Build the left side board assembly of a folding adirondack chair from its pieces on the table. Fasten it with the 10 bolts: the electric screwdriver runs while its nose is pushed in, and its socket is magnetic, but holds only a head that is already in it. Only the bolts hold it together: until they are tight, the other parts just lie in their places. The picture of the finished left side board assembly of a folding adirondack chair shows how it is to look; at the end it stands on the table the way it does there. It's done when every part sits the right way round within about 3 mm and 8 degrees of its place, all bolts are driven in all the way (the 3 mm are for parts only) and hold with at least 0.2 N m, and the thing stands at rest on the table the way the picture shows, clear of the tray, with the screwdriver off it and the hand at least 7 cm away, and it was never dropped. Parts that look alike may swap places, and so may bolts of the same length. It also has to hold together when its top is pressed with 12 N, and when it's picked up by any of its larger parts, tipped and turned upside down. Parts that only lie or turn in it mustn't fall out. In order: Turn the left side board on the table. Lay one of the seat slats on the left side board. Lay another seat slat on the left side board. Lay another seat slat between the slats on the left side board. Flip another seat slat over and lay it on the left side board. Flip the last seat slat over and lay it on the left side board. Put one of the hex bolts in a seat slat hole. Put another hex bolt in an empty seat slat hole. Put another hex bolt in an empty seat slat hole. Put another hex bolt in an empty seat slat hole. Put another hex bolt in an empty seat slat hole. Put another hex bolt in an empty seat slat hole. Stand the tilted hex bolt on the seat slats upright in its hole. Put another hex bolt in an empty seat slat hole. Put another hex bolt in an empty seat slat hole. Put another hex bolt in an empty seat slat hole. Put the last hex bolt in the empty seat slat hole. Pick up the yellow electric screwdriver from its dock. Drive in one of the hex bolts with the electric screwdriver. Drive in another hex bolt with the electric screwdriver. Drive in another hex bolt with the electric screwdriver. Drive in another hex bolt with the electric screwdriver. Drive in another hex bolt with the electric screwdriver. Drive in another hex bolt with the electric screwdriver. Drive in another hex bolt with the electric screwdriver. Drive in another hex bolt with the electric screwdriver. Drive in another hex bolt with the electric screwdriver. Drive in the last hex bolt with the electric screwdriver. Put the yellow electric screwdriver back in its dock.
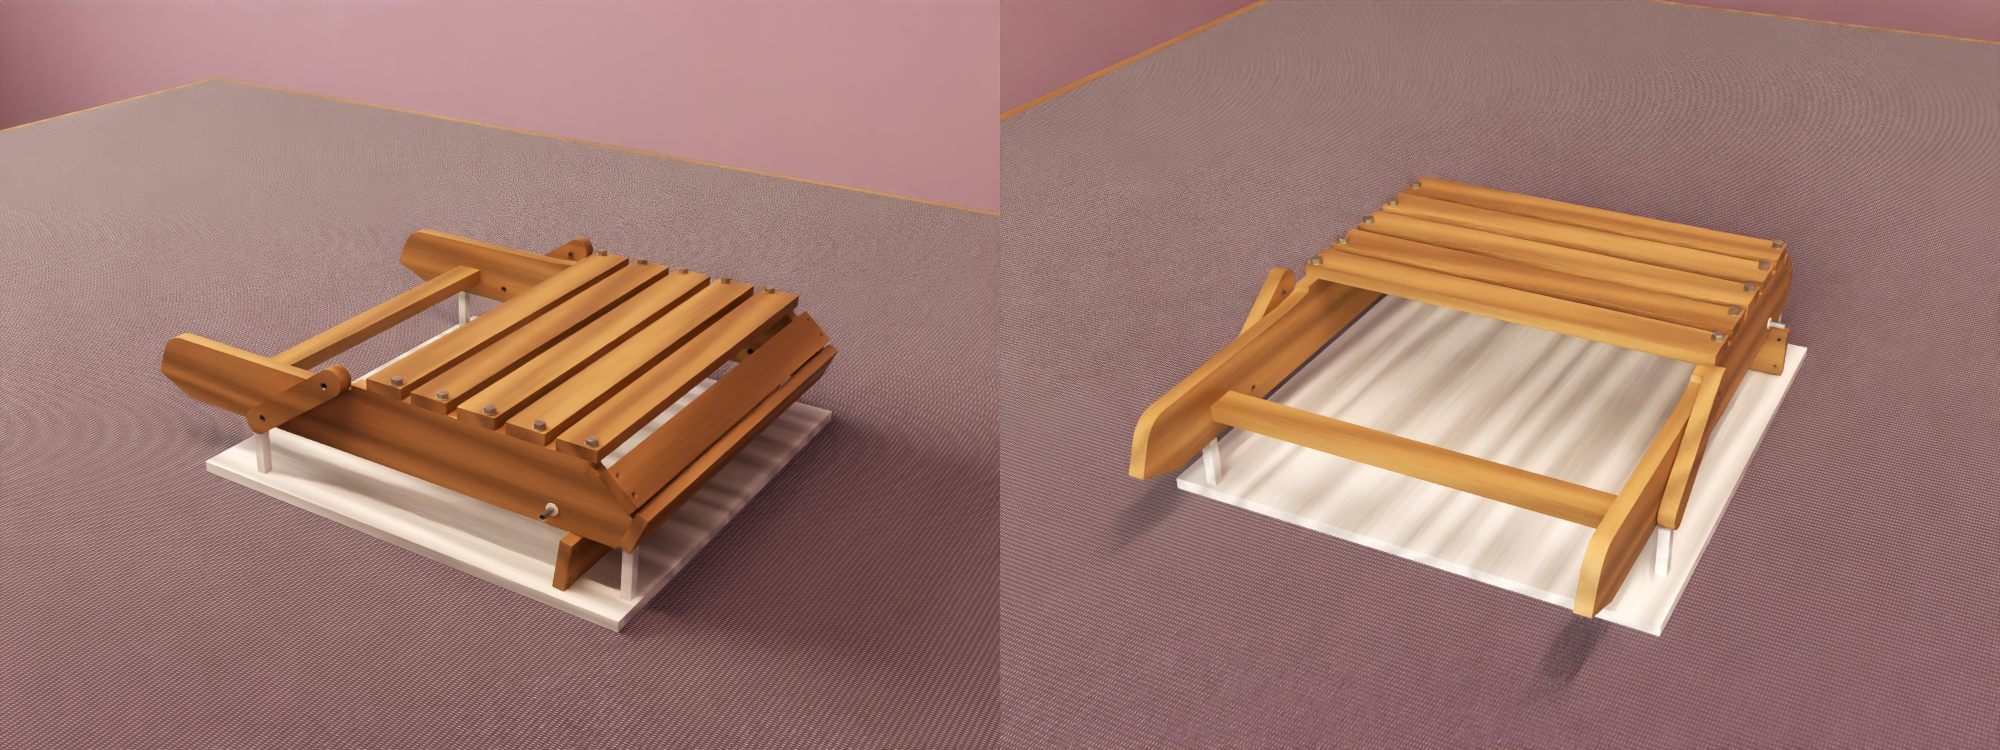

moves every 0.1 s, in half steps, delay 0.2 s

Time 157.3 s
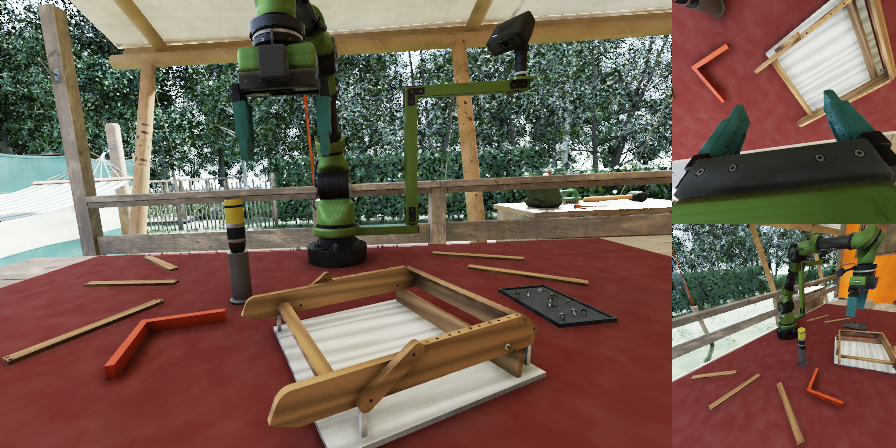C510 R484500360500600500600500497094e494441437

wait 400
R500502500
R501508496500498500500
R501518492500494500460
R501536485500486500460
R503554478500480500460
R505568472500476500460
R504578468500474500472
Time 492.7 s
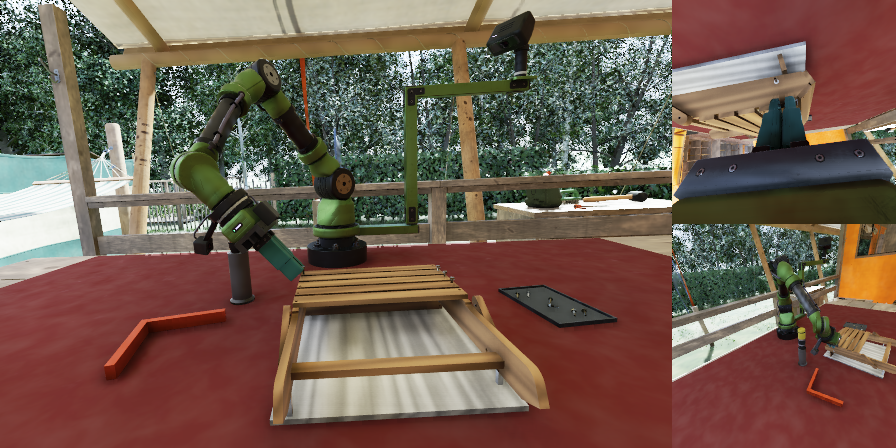C510 R482546378565576502497500600006e459453435

hold
hold
hold
hold
hold
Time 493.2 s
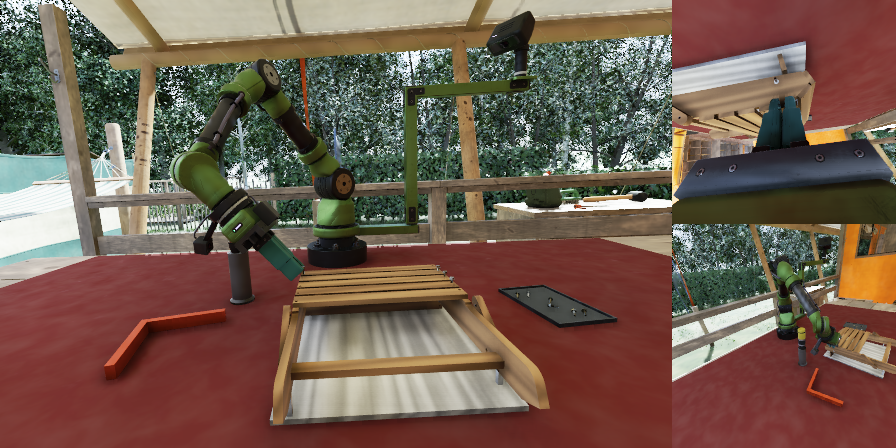C510 R482546378565576502497500600006e459453435

hold
hold
hold
hold
hold
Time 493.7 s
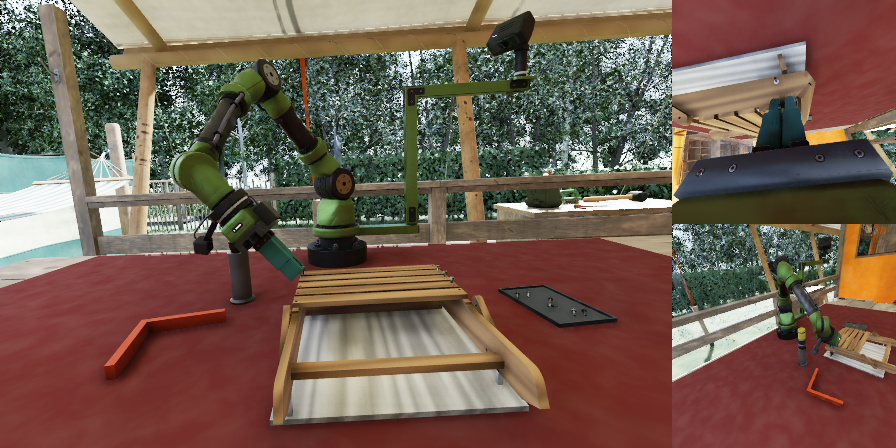C510 R482546378565576502497500600006e459453435

hold
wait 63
R500502500
R500504500500500500515
R500504500500500500506
hold
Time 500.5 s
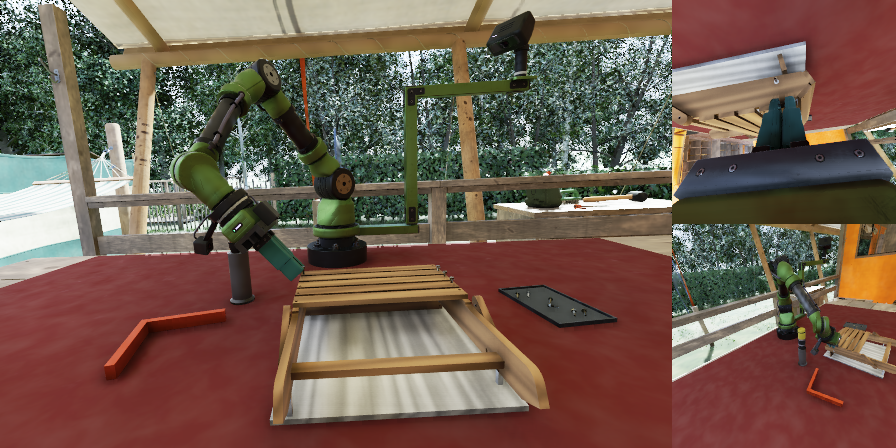C510 R482546378565576502497500600006e459453435

R500500500
R500498500
R500492500
R500484500
R500470500
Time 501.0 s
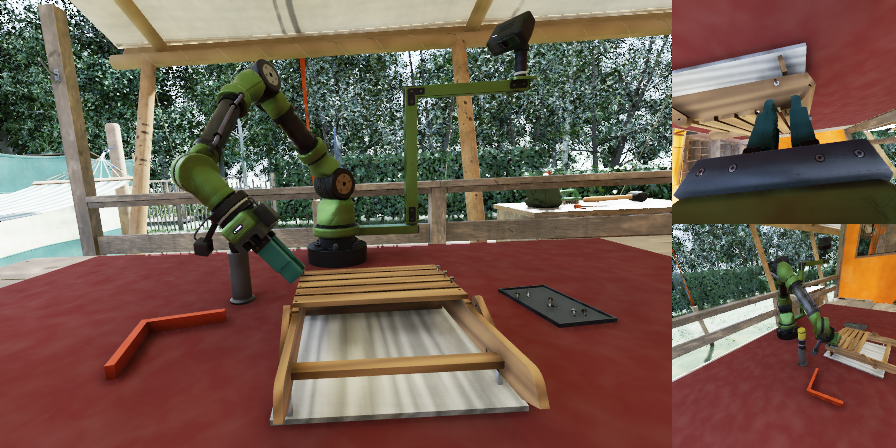C510 R482546378565576502497500600019e459454435

R500456500
R510452501499498502500
R523456501500494506500
R545470504499490515500
R567488507497484522500
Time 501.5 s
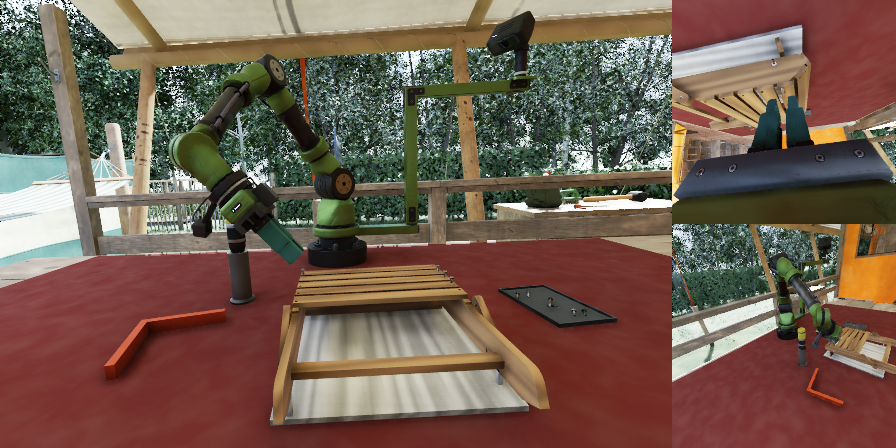C510 R483537378565576502496500600012e463450438

R585502509496480526500
R596510510496478530500
R599514511494478532500
R599516511492478531500
R597514511491478529500
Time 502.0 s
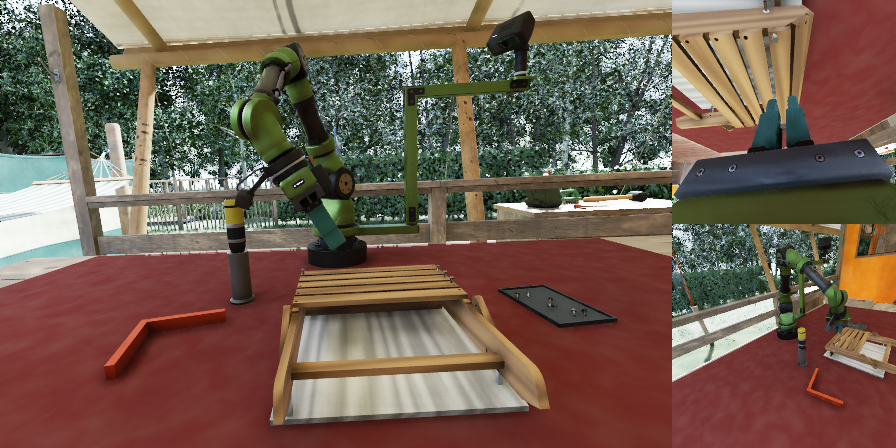C510 R502534379546588509481500598012e477443440

R597512511489476528500
R597512512488476530500
R598514515486478529500
R599514513485478527500
R597514511485478527500
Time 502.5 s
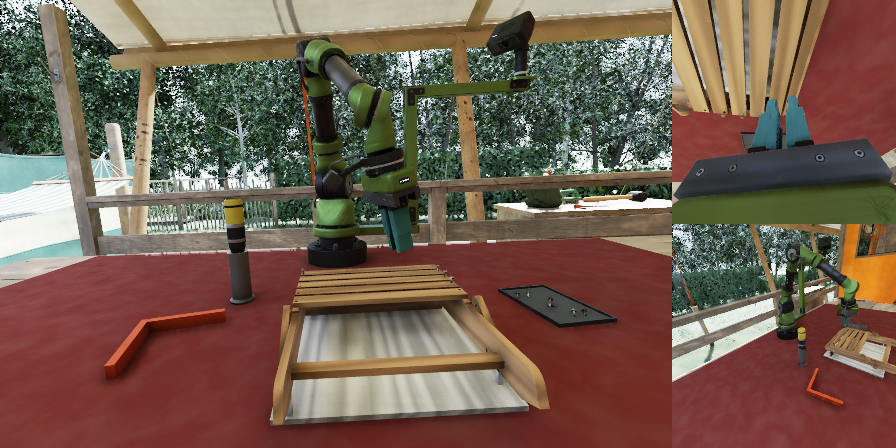C510 R529538382517598508460500591012e492441438

R596518510483480526500
R593522511484480524500
R589526510482480522500
R587528511482480522500
R585528511481480519500
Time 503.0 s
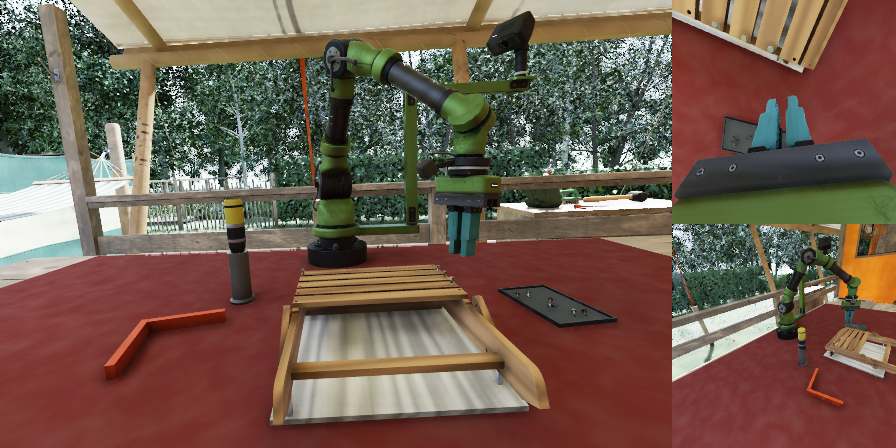C510 R555543385491599494442499581012e509445431

R585528511481480519500
R587530511479478519500
R587530511479478519500
R579528509480482517500
R569524508483484513500
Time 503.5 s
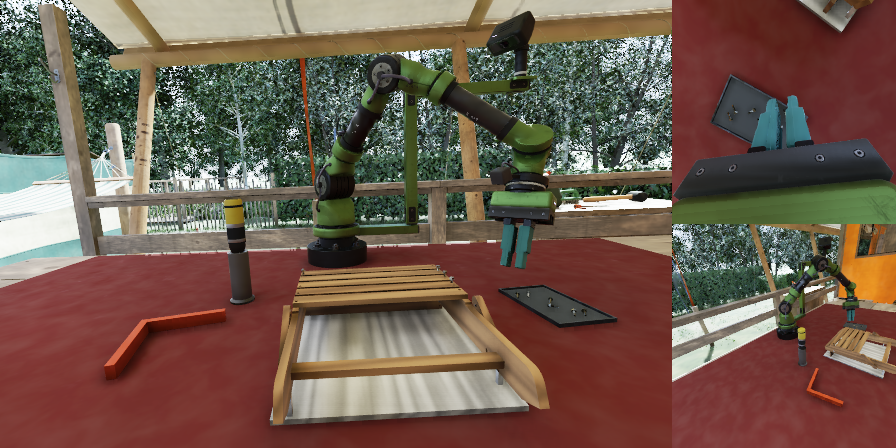C510 R579551388475593474427500569012e532456428

R549518505487488508500
R530510504492492506500
R515504501495496503500
hold
hold
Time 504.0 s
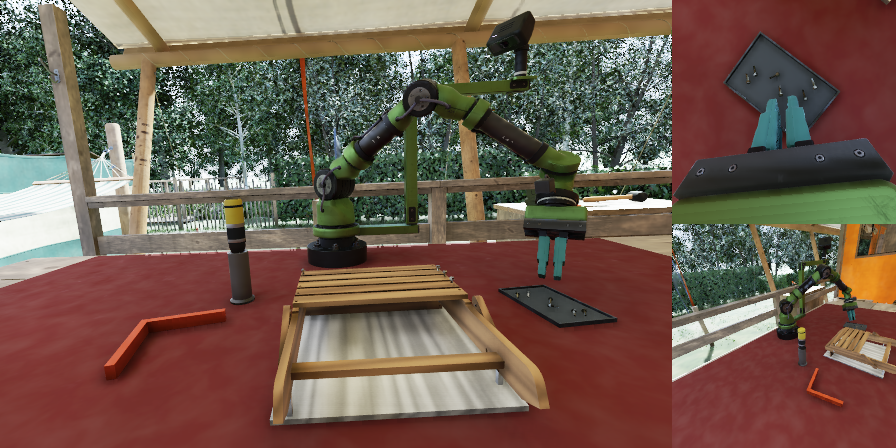C510 R595556390469585458419500559012e549467432

hold
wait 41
R499502497
R498504493497500503500
R492508487494498506500
R486512479489496507500
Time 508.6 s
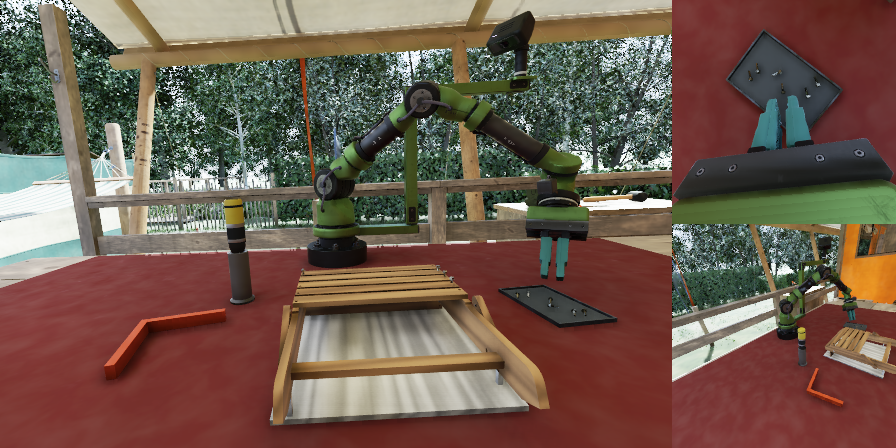C510 R595557390469585457419500558012e549467432

R483516474487496506500
R485516476489496507500e504512493
R487514481492498506500
R493514489495498503500e501512485
R497512495
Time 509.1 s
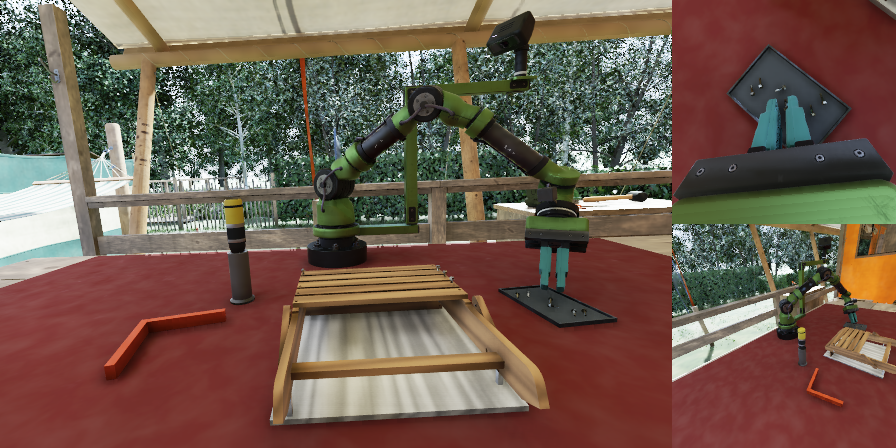C510 R592560384465578448417500556012e551470432

R499508497
R500504500
hold
hold
R500500500499500502488
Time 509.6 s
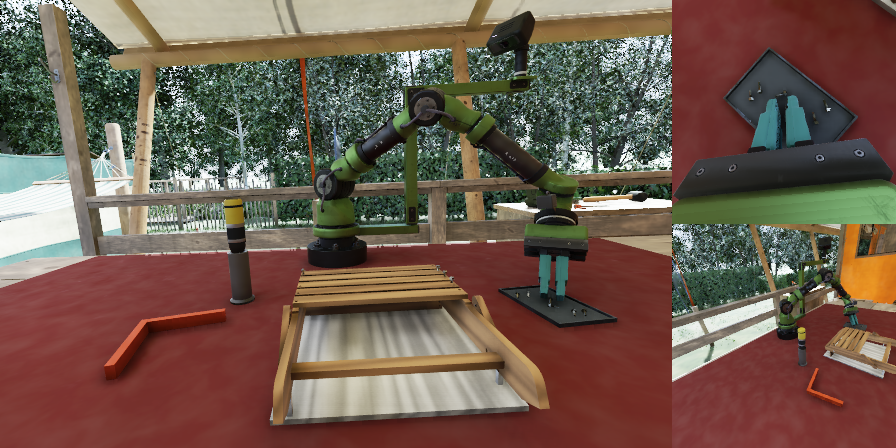C510 R591563382465577446416500555012e551472430

hold
hold
R500500500
hold
hold
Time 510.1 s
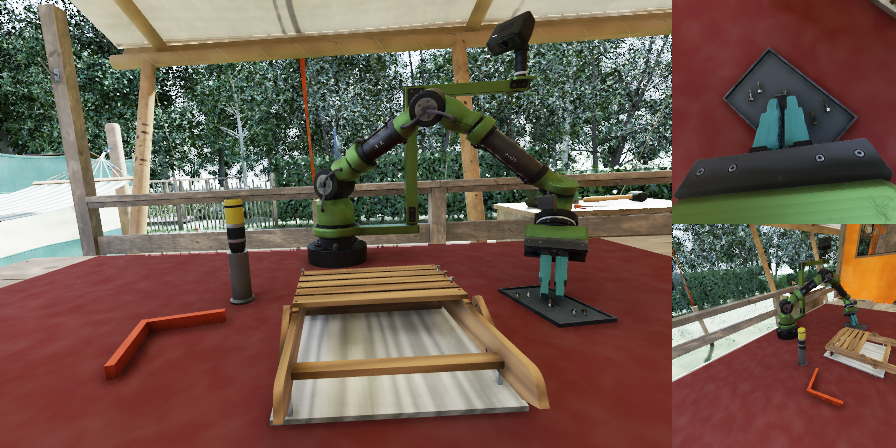C510 R591563382464576446417500555007e551472430

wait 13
R498496499
R496488499501502498500
R486478498506504496500
R472470497509508492500
R452466493514512490500
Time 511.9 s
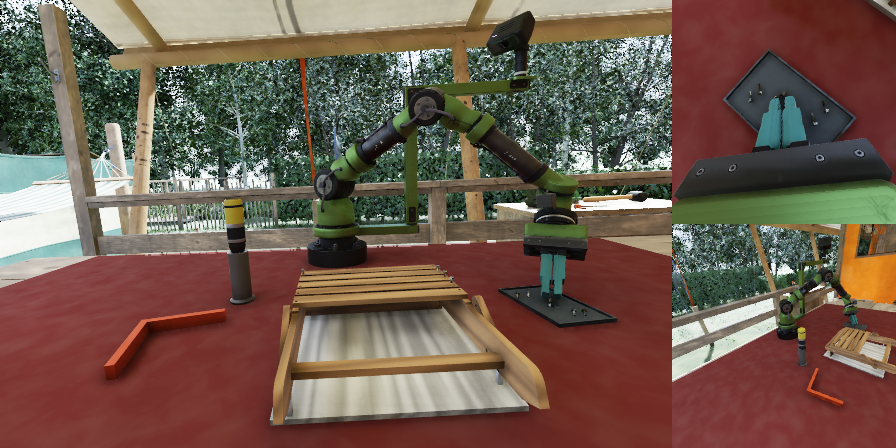C510 R591562382464577446417500555006e551471430

R435464492519516487500
R423462490523520482500
R420464489525522481500
R415464489523522480500
R415464489522522478500
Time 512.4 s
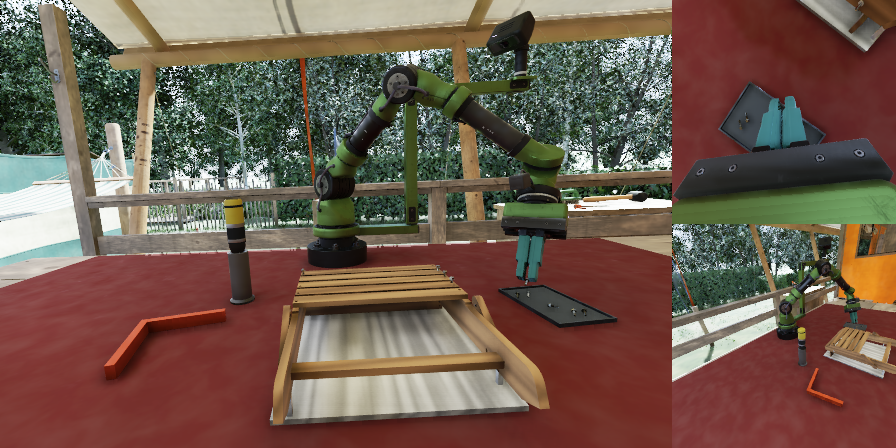C510 R576552381468587462424501565006e535459427

R417464490522520478500
R418466488522520478500e415470508
R418472488520522477500
R416480487519522475500
R415486489517522474500
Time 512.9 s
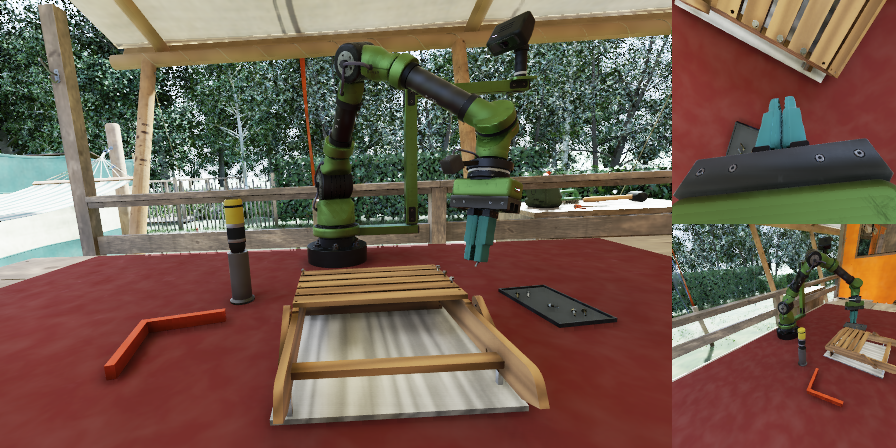C510 R554543378483598487439500579006e511448428

R415492489517522474500
R415498491515520473500
R416500492513520473500
R417502490513522473500
R416504492513522473500
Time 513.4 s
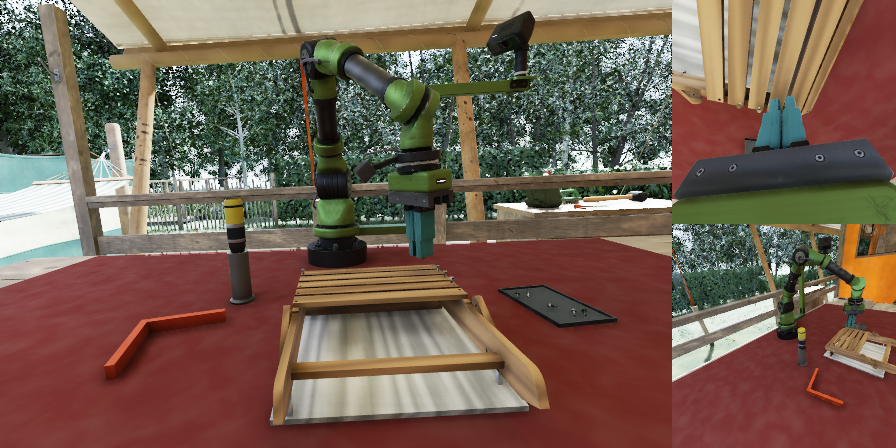C510 R531539375508600504456500590006e493444432

R415502491511520472500
R415500489509520471500
R415500489507522471500
R416502492506522468500
R418504492505520470500
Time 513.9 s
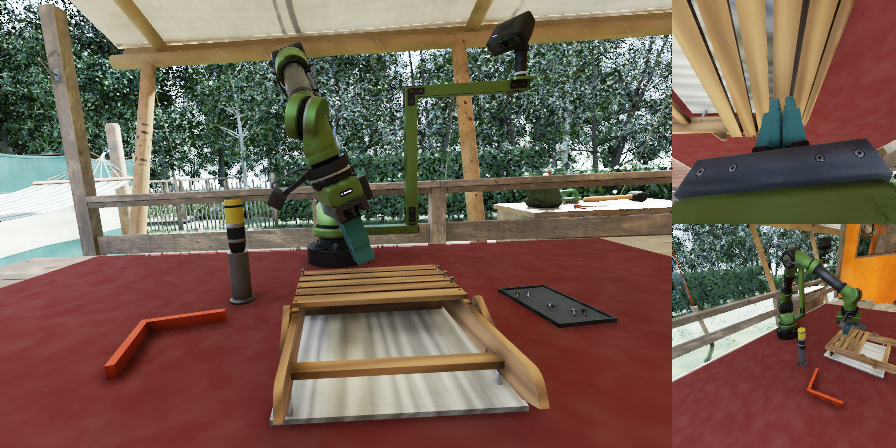C510 R508540373536593510475499597006e476446433

R420506493505518472500
R435510494504516476500
R451514495502514482500
R472514495501508490500
R488512498
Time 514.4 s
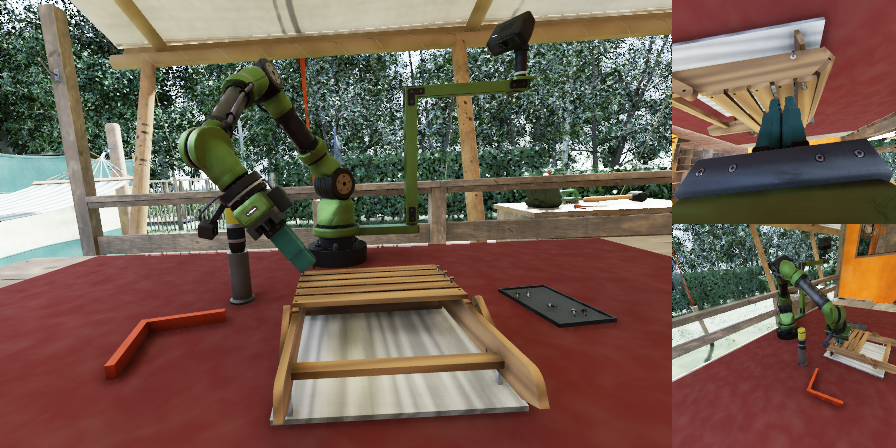C510 R488541371559580505492499600006e459454434

R496508499
hold
hold
hold
hold
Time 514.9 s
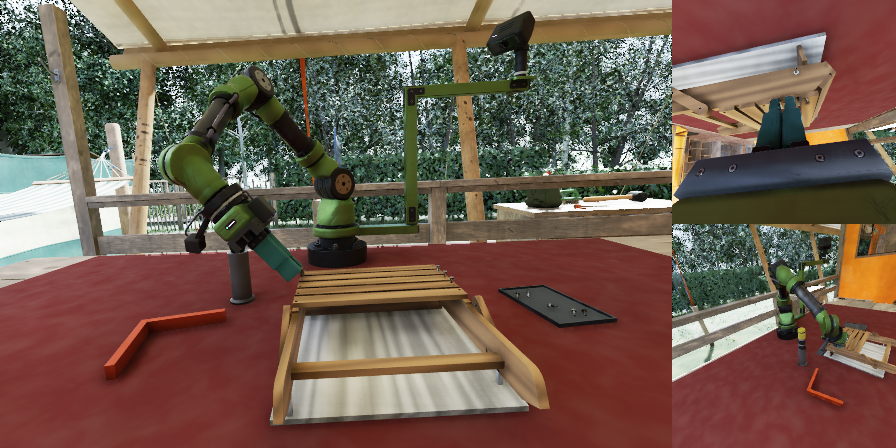C510 R483543370565576503497499600006e455457433

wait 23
R502504501
R502506501
R500506500
R500506500
R500508500498500499500
R500508500
